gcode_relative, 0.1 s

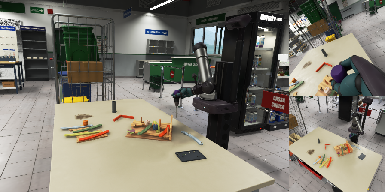R 465 114 270, 82 -29 -49, -33 -94 0, 3, tips 17 41 122, 24 59 124, 6 59 124, -10 43 56, -22 42 51. Base. Camera 1220 1292 573, -40 -89 -22, -92 40 3

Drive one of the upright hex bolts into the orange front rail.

G91 G1 X-9.6 Y15.3 Z-8.2 A-0.2 B-0.4 C0.5 S0.0
